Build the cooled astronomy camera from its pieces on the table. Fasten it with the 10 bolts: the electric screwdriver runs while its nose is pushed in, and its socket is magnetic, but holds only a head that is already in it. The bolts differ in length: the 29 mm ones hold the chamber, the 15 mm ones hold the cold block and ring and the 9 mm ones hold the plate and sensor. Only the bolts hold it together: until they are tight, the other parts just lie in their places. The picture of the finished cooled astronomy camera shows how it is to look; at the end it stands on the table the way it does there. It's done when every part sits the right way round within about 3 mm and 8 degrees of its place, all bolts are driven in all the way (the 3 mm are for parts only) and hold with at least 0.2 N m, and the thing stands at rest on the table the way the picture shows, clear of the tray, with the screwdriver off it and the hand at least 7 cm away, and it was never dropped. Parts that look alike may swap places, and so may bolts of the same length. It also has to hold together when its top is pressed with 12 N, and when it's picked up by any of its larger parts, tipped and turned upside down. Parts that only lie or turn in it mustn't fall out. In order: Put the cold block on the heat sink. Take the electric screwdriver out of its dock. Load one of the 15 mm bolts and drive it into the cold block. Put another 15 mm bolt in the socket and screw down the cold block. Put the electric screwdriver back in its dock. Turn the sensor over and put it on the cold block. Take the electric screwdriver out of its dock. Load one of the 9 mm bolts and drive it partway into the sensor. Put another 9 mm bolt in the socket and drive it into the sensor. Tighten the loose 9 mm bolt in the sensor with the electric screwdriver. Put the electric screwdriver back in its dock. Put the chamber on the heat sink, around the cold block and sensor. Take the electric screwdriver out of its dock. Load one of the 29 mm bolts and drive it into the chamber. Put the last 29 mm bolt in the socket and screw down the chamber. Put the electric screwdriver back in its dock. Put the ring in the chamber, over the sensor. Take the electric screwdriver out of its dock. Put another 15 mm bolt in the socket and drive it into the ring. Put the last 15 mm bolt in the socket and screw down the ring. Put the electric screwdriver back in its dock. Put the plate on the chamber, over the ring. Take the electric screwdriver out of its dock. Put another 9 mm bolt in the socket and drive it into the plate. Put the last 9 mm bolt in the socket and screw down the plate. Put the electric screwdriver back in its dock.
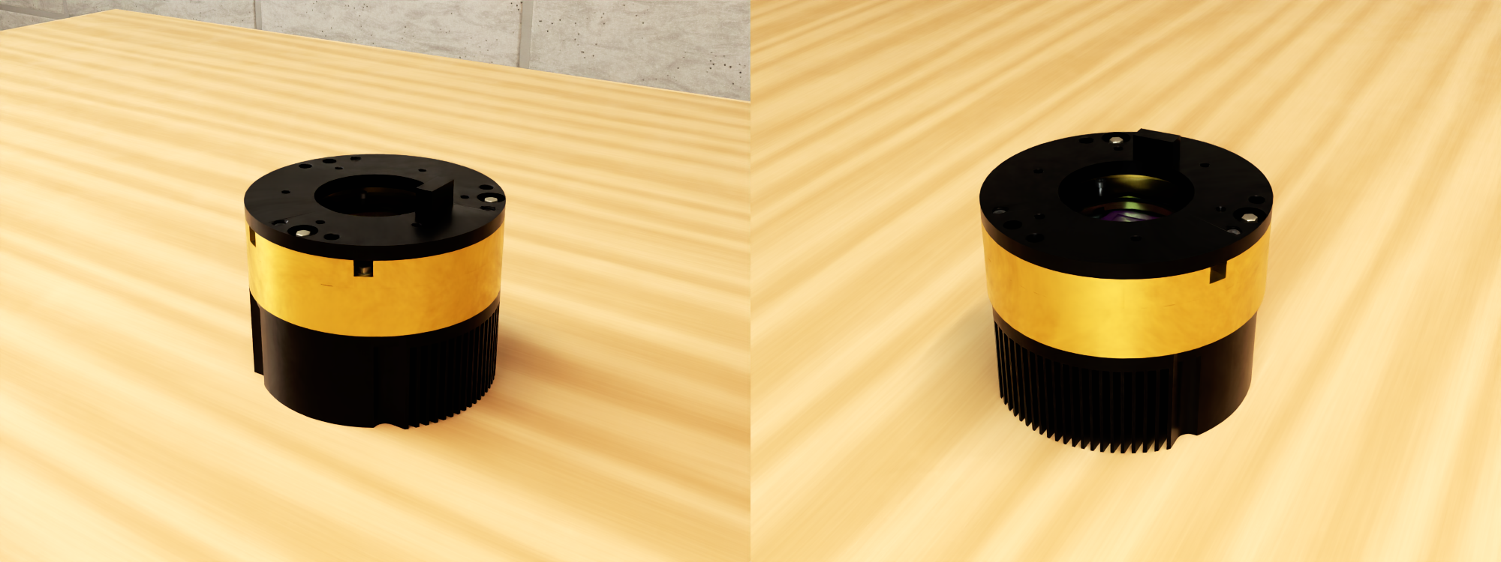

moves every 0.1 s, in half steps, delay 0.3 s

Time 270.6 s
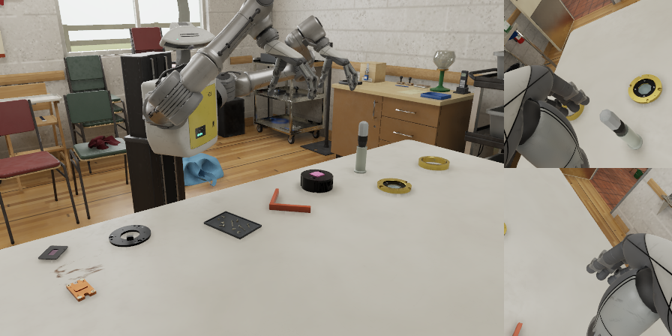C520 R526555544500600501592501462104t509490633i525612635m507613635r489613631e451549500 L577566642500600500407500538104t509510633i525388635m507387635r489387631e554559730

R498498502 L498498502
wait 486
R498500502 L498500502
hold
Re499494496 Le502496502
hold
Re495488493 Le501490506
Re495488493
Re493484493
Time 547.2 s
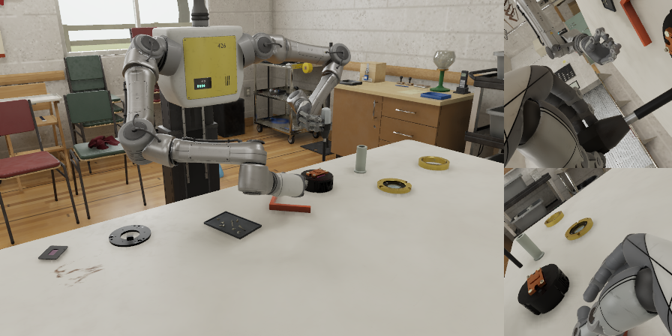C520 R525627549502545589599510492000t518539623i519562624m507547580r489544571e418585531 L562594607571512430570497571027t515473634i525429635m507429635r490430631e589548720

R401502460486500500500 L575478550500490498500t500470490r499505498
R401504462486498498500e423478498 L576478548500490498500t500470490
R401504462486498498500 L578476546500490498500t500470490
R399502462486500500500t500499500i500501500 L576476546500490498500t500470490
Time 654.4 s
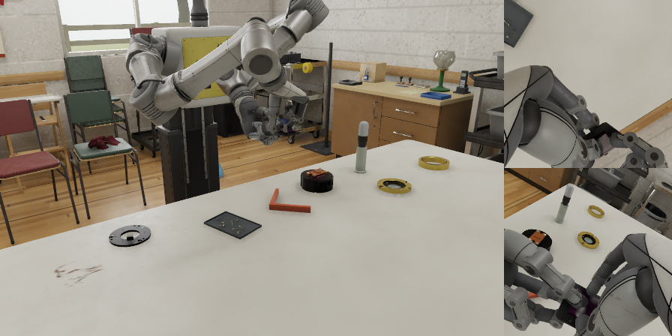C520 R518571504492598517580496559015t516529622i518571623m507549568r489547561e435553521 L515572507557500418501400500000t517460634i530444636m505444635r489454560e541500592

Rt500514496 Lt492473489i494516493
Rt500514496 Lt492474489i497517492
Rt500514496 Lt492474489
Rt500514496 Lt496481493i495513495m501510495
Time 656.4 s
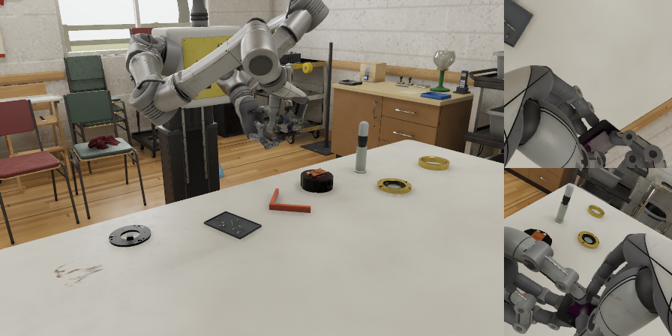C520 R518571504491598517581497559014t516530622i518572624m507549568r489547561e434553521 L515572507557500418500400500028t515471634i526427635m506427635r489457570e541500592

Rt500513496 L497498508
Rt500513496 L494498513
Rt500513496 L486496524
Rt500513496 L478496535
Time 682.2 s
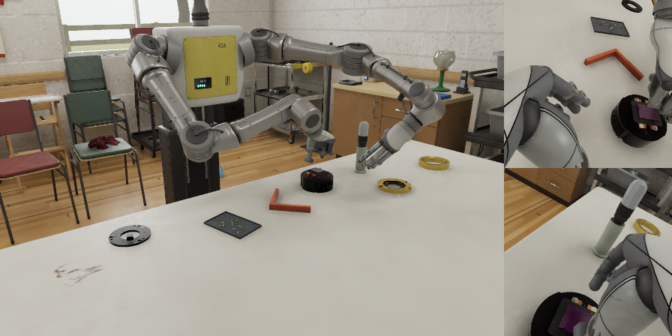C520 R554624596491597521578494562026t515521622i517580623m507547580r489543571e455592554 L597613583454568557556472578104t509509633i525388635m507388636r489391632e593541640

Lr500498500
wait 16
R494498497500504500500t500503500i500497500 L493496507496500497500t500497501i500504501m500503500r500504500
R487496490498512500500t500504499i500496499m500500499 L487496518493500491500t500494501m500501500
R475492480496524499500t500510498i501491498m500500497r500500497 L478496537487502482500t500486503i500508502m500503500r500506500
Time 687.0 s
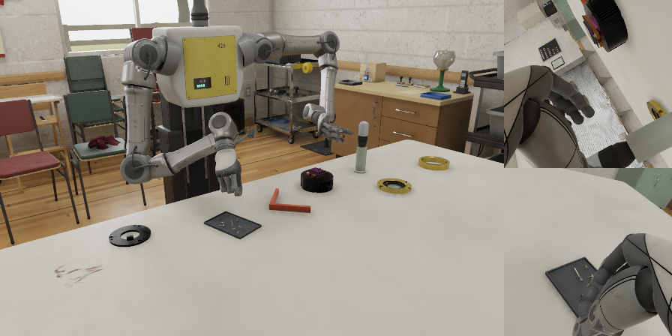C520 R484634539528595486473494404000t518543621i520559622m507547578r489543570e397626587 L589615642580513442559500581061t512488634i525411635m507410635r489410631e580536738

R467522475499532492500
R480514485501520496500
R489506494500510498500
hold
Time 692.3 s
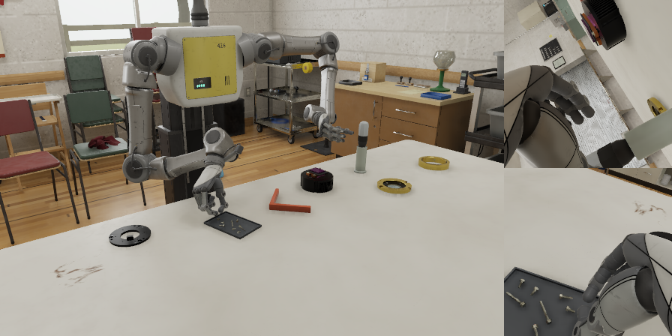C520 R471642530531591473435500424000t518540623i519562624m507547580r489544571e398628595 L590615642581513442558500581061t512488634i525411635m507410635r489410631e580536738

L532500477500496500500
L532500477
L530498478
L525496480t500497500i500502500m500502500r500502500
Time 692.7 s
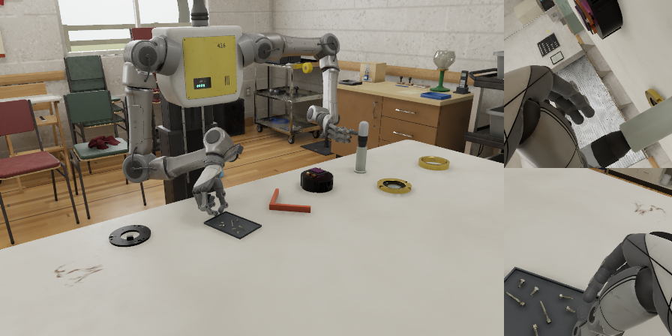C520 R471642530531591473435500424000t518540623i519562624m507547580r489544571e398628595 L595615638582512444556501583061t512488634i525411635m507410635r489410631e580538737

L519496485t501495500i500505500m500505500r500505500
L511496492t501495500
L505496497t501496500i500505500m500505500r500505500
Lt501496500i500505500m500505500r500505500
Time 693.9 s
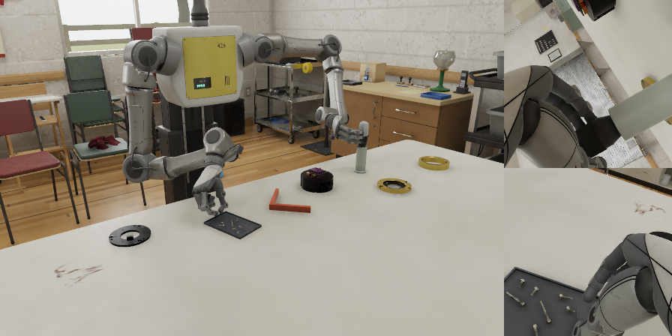C520 R471642530531591473435500424000t518540623i519562624m507547580r489544571e398628595 L603615633583512445556501583035t514476634i525425635m507424635r489424631e582539735

Lt500499500i500502500r500506500
Lt501487497i499509498m500504499r500502499
Lt502475492i499516496m500507497r500504499
Lt503469489i498518494m500509496r500506498
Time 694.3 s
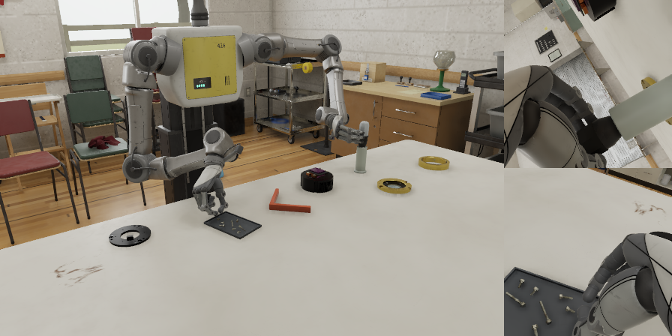C520 R471642530531591473435500424000t518540623i519562624m507547580r489544571e398628595 L603615633583512445556501583031t515474634i525426635m507427636r489429632e582539735

Lt503470490r500505498
Lt503470490i498519494m499510497
Lt503470489
Lt503470489m499509497r500504499
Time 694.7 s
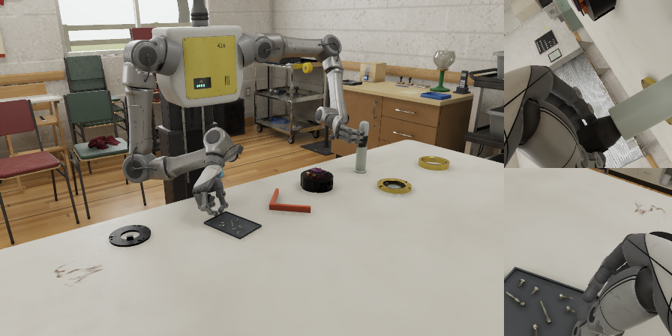C520 R471642530531591473435500424000t518540623i519562624m507547580r489544571e398628595 L603615633583512445556501583027t515472634i525428635m507428635r489429632e582539735

Lt503469489i498518494
Lt503470489
Lt503470489
Lt503470489
Lt502470490
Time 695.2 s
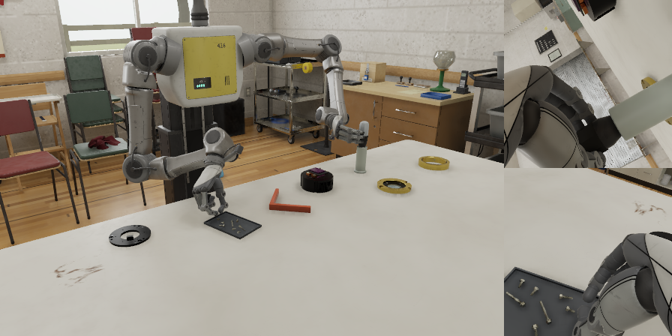C520 R471642530531591473435500424000t518540623i519562624m507547580r489544571e398628595 L603615633583512445556501583027t515472634i525428635m506428635r489429631e582539735

Lt502470490
Lt502470489
Lt502470489
Lt502470489
Lt502470489
Lt502470489
Lt502470489
Lt502470489
Lt502470489
Lt502470489
Lt502470490
Lt502470490
Lt502470489
R500500498t500499500i500501500 Lt501470489
R503504494500502500500 Lt501470489
R505510491500506500500 Lt501470490
R506516489500508500500 Lt501470490
R506518489500506500500 Lt501470489
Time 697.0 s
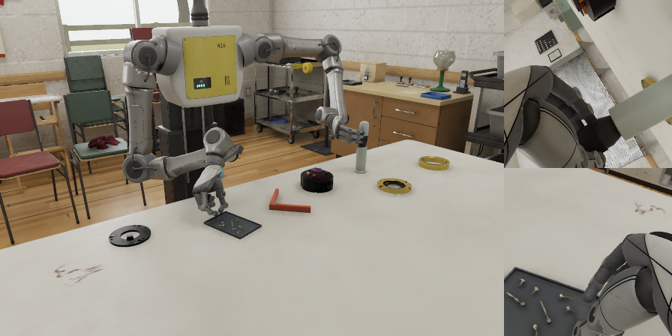C520 R472642529531591473435500424000t518540623i519562624m507547580r489544571e398628595 L603615633583512445556501583027t515472634i525428635m506428635r489429631e582539735

R503516492e505498493 Lt501470489
R501514496500502500500 Lt501470489
R498510498 Lt501470490
Lt501470490
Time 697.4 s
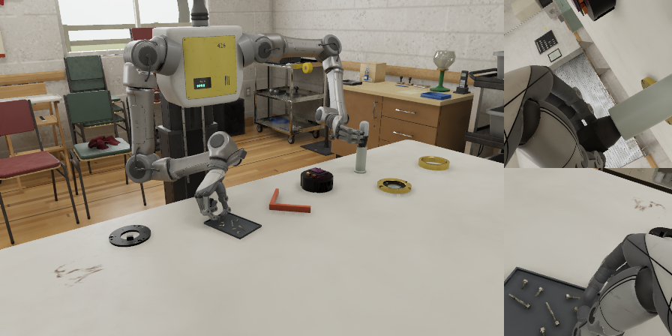C520 R473645527530591472431500427000t518539623i519563624m507547580r489544571e401628595 L603615633583512445556501583027t515472634i525428635m506428635r489429631e582539735

R498500502 Lt501470490
R498500502 Lt501470489
Lt501470489
Lt501470489
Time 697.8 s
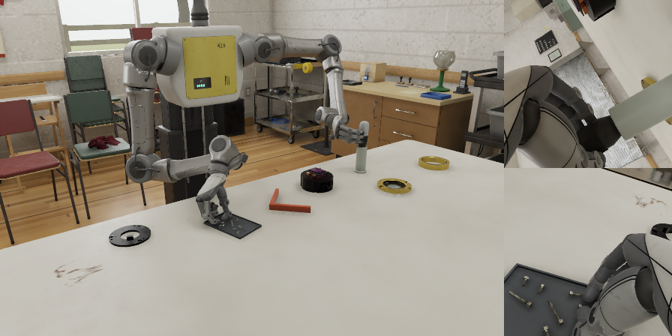C520 R473648526529591472431500428000t518539623i519563624m507547580r489544571e401628594 L603615633583512445556501583027t515472634i525428635m506428635r489429631e582539735

Lt501470490
Lt500470490
Lt500470490
R498500500 Lt500470489
Lt500470489
R498502502t500501500i499499500 Lt500470490m500509497
Rt501504500i500496500 Lt500470490
Rt501505500i500495500 Lt500470490
Rt501505500i501495500 Lt500470489
Rt500501500i500499500 Lt500470489
R498500500t500504499i500497499r500500499 Lt500470489
Rt501507497i501494497m500500497r500500497 Lt500470490
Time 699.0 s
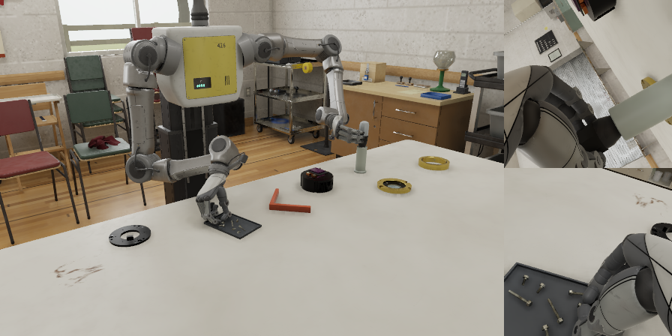C520 R473648527529591472431500428000t518543622i519559624m507547580r489544571e401628595 L603615633583512445556501583027t515472634i525428635m507428635r489429631e582539735

R498502500t501508497i502492496 Lt500470490
Rt500507497m500500496r500500497 Lt500470490
Rt501507497m500500497r500500497 Lt500470489
Rt501507497m500500497r500500497 Lt500470489
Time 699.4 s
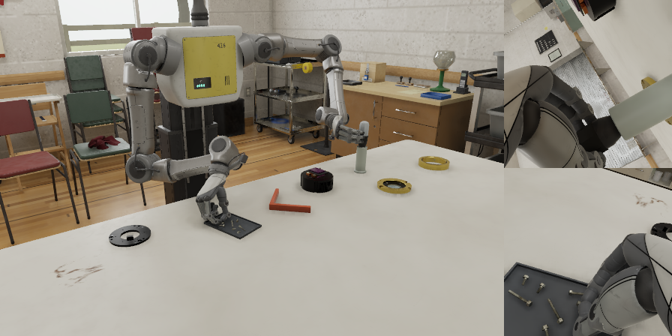C520 R473648526529591472431500428000t519545622i519557623m507547579r489544570e401628595 L603615633583512445556501583027t515472634i525428635m507428635r489429631e582539735

Rt500507497m500500497r500500497 Lt499470489
Rm500500497r500501497 Lt499470490
Rt500507498m500500497r500501497 Lt499470490
Rm500500497r500501497 Lt499470489
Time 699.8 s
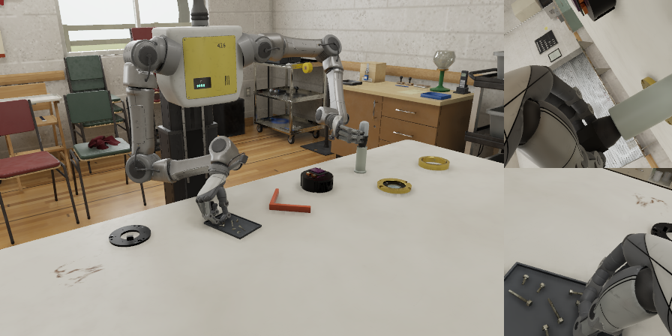C520 R473648526529591472431500428000t519545622i521557623m507547575r489544566e401628595 L603615633583512445556501583027t515472634i525428635m507428635r489429631e582539735

Rm500500497r500501497e585512632 Lt499470489
Rm500501498 Lt499470489
Rt500507497m500501498r500501499 Lt499469490i498517495
Rm500501499r500501499 L498498500t499470490
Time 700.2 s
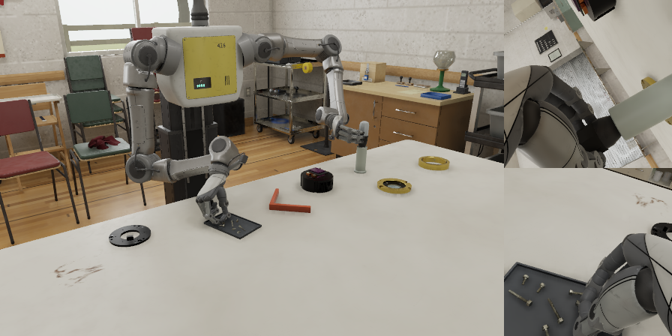C520 R474648526530591472431500428000t519545622i521557623m507547570r489545562e407629605 L603615633583512445556500583027t515472634i525428635m507428635r489429631e582539735

R496500497t500507497m500501499 Lt499471490i498519494r500505498
R498496500t500507497e496502489 Lt499470489
R498492500t500507497e491502480 Lt499470489i499518494
R498482500t500507497e493500479 Lt499470489r500504499
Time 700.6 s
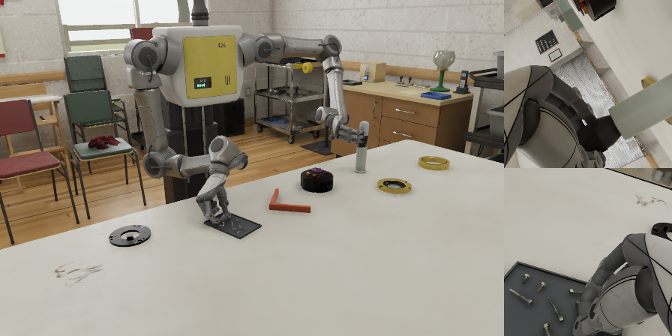C520 R474648527529591472431500428000t519545622i521556623m507548568r489546561e411629611 L603615633582512445556501583027t515472634i524428636m506428635r489429631e582539734

R498476502t500507497e497498479 Lt499470489
R500476502t500507497 Lt499470489
R500480502t500507497 Lt499470489
Rt500507497 Lt498470489
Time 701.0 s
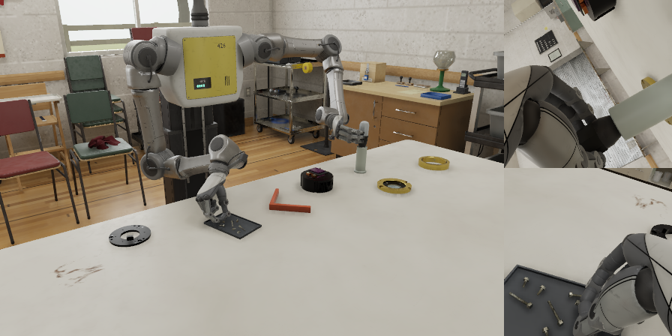C520 R473646526529591472431500428000t519545622i521556623m507549568r489546560e409629607 L603615633582512445556501583027t515472634i525428636m507428635r489429631e582539735

Rt500507497 Lt498470490
Rt500507497 Lt498470490
Rt500507497 Lt498470490
Rt500507497 Lt498470489
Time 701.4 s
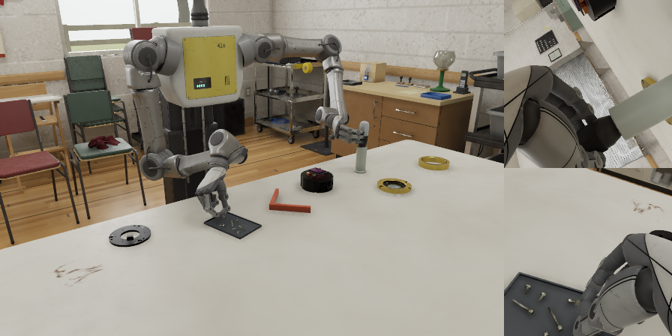C520 R474643527529591472431500428000t519545622i521556623m507549568r489546560e410629607 L603615633582512445556501583027t515472634i525428636m507428635r489429631e582539734

Rt500507497 Lt498470489
Lt498470489
Lt498470490
Ri500494497 Lt498470490
Lt498470490
Rt501507497 Lt498470489
Rt500507497 Lt498470489
Rt500507497 Lt498470489
Rt500507497 Lt498470490
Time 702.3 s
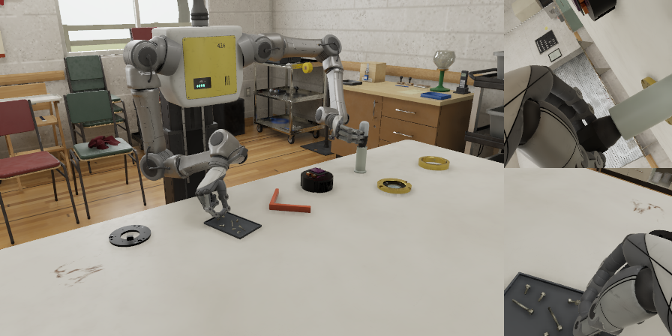C520 R474643527529591472431500428000t519545622i520556623m507549568r489546560e410629606 L603615633582512445556501583027t515472634i525428636m507428635r489429631e582539735

Rt500507497 Lt498470490
R498498500t500507497 Lt498470490
R498494500t500507497 L498494502t498470490
R498490498500498498500t500507497 L498488502t498470490
R498488498501494496500t500507497 L496472499t498470490
R498486498501492496500t500507496 L496454499t498470489
R498484498503488494500t500507496 L494436499t498470489
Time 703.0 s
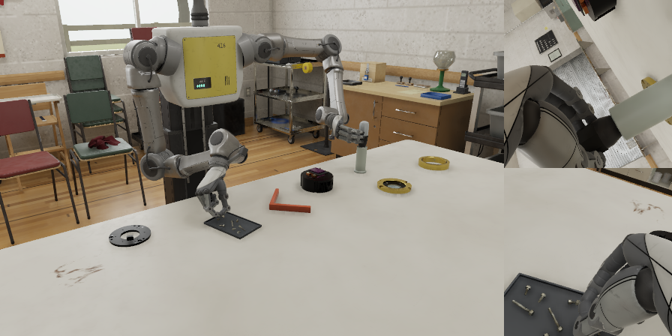C520 R474642527529591472431500428000t519545622i520556623m507549568r489546560e410629606 L603614633582512445556501583027t515472634i525428636m507428635r489429631e582539735

R501482494503484492500t500507496e482498485 L496422497t498470489
R501480492504478490500t500507497e466498469 L496414497t498470489
R504478490504474486500t500508497e450496454 L494412497498498500500t498470489
R504480488504472486500t500508496e443492447 L487418490494498499500t498470489
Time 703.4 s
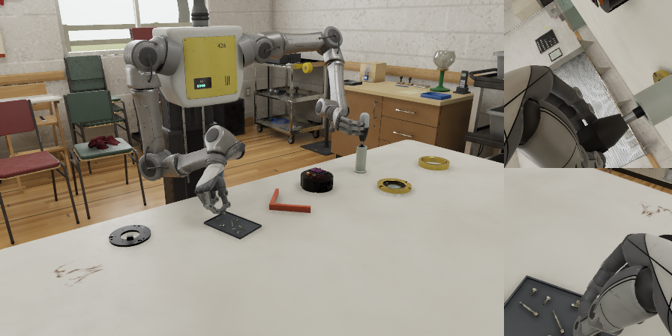C520 R475639526536590477438504422000t519545622i520556623m507549568r489546560e408629605 L603602633583512445555500583027t515472634i525429635m507428635r489429631e582526734

R504482486504470484500t500508496 L477426480490496500500t498470489
R506482489504468484500t500507496e456490469 L461446464483494503500t497470490
R508482489504468484500t500507496 L445462447479490507500t497470490
R508484489504470484500t500507496 L433476435474490508500t497470490
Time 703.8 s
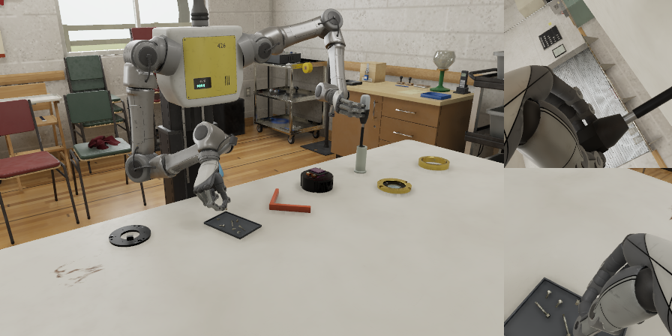C520 R476635524546588486453511413000t519545622i520556623m507549568r489546560e400628597 L601587631583511446554503584027t515472634i525429635m507428635r489429631e581513731

R506484489504470484500t500508497 L426482428472490510500t497470489
R504484488504470484500t500508497 L421484425472490512500t497470489m500509496e505690481
R506482487504468484500t499508497 L417486424472492512500t497470489
R506482487504468484500t499507496 L419490425474494512500t497470489e484686433
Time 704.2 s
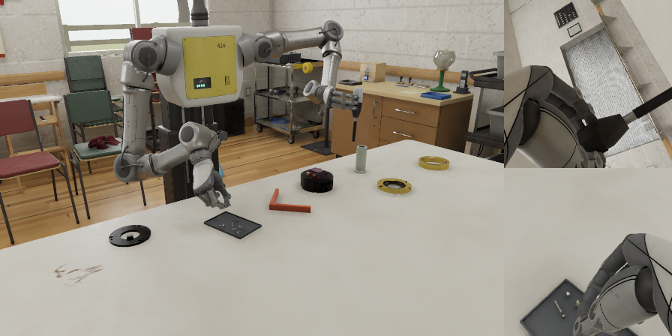C520 R479632522557582500475518405000t519545622i520556623m507549568r489546560e391626591 L590580620586508450548519586027t515472634i525429635m507429635r489429631e583525733

R506482487504470484500t499507496 L421492425476496512500t497470490
R506484487504470484500t499507496 L422492425478498513500t498470490e467652400
R506484487504470484500t499508496 L424494426477498515500t498469490r501505499
R506484487504470484500t499508497 L424498426479500515500t498469489e452614391
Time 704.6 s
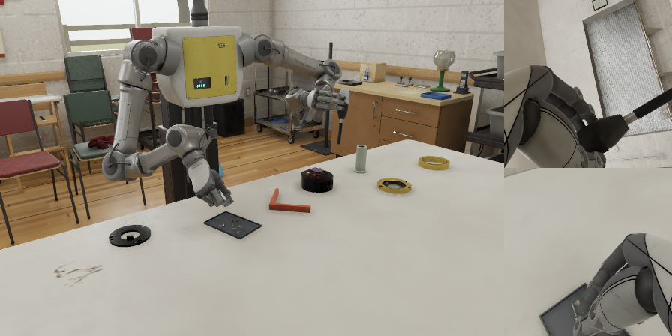C520 R481628520563575519502523403000t519545622i520556623m507549568r489546560e382622583 L572578602589508455538542583027t515472634i526429635m507429635r489429631e580575720

R508484487504470484500t499508497 L422502425481502515500t498469489m499508497
R508484485504470484500t499508497 L422506427484504514500t498469489i497516495e445576398
R508484485506470485500t499507496 L424510432484506514500t498469489
R508482487506470485500t499507496 L424510430486508514500t498469489
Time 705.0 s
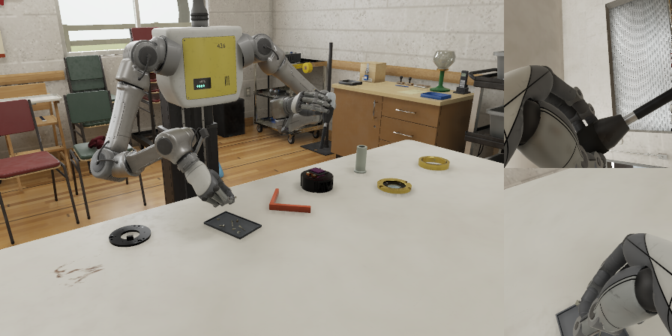C520 R484624518565567536526524407000t519545622i520556623m507549568r489546560e377617574 L556578586589510455532558575027t515473634i526430635m507429635r490430631e569601696

R510482489504470484500t499507496 L424510428486510512500t498469489e449540413
R510482487504470484500t499507496 L426514428488512510500t498469489
R510484485504470484500t499507497 L426520428488512510500t498469489e455522424
R512484488504470484500t499507497 L428522430490514511500t498469489
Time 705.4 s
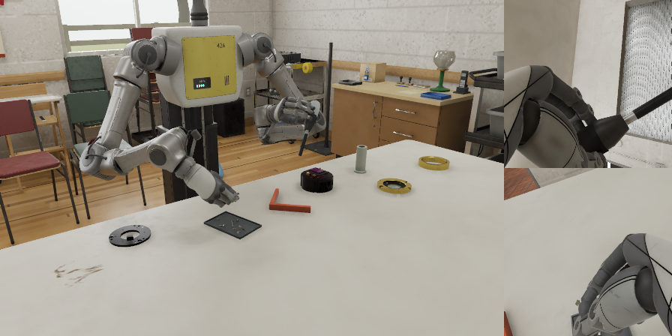C520 R486621516561559553549524416000t519545622i520556623m507549568r489546560e374610564 L540581570585514450529568567027t515473634i524429635m507429635r490430631e557613677

R514482488504470484500t499508497 L429522432491514509500t498469489
R514482488504470486500t499508497 L437524438491514507500t498469489e470504443
R514482490504470486500t499507496 L444526445493514507500t498469489
R513482492504472486500t498507496 L459520461495512505500t498469489
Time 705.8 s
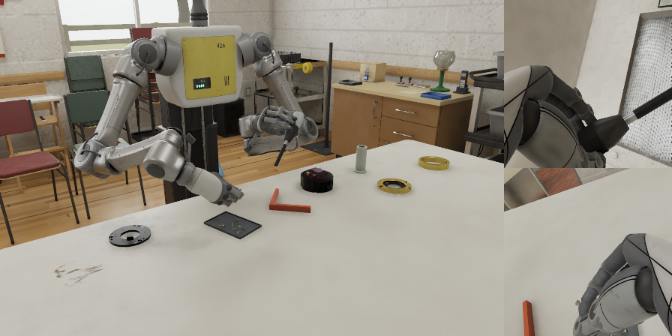C520 R488618514554550568569520430000t519545622i520556623m507549568r489546560e376605555 L524586553580515442529575559027t515473634i524429635m507429635r490430631e546617662

R513484494504474488500t498507496 L475514476497508504500t498469489
R511486496504478490500t498507497 L489506490498506500500t498469489
R509488497501482492500t498507497 Lt498469489
R504492499501488494500t498507497 Lt498469489
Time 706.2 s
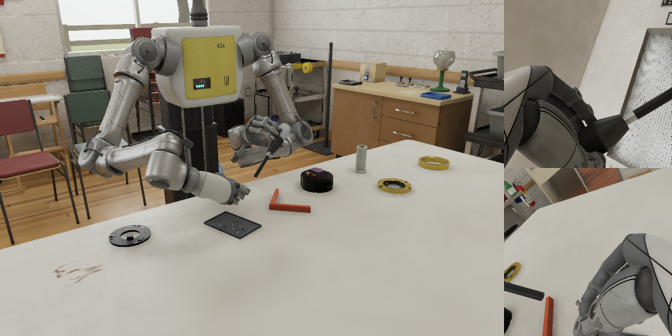C520 R490614512543543579583514447000t519545622i520556623m507549568r489546560e384601547 L514591543575515435531579554027t515473634i524429635m507429635r490430631e542618654

R502494498501492496500t498507497 Lt498469489
Rt498507497 Lt498469489
R502496502t498507496 L499498504500500502500t497469489
Rt498507496 Lt497469489
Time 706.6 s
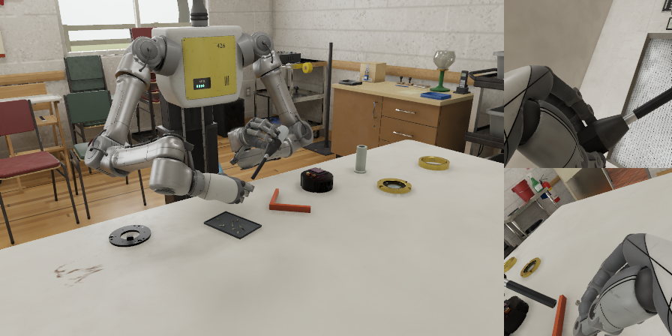C520 R491613511537540584589510456000t519545622i520556623m507549568r489546560e389599544 L514591543574514434532579553027t515473634i524429635m507429635r490430631e542617654

Rt498507496 L501496504t497469489
Rt498507497 Lt497469489
Rt498508497 Lt497469489
Rt498508497 Lt497469489
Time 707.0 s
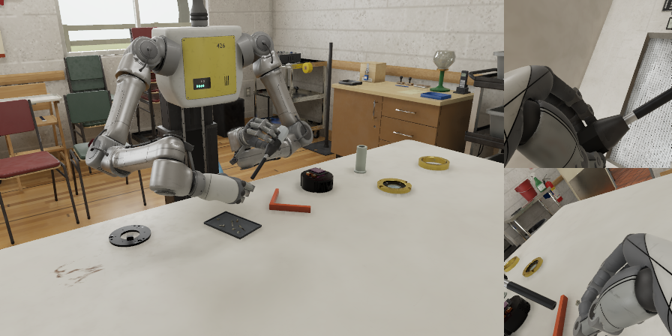C520 R491612511537540584589510456000t519545622i520556623m507549568r489546560e390599544 L514591543574515434531579553027t515473634i524429635m507429635r490430631e542617654

Rt498508497 Lt497469489r499505499
Rt498507496 Lt497469489
Rt498507496 Lt497469489
Rt498507496 Lt497469489m500507498
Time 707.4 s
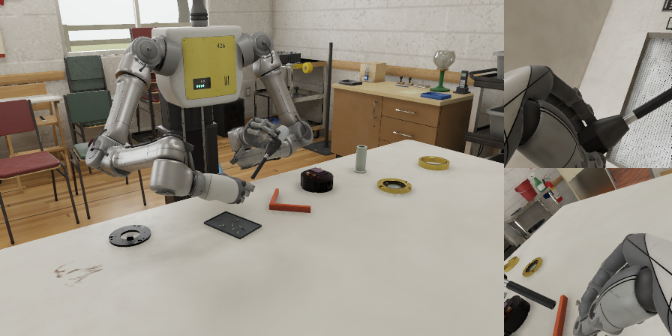C520 R491612511537540584589510456000t519545622i520556623m507549568r489546560e390599544 L514591543574515434531579553027t515473634i524429635m507429635r489430631e542617654

Rt498507497 Lt497469489
Rt497507497 Lt497469489
Rt497507497 Lt497469489
Rt497508496 Lt497469489
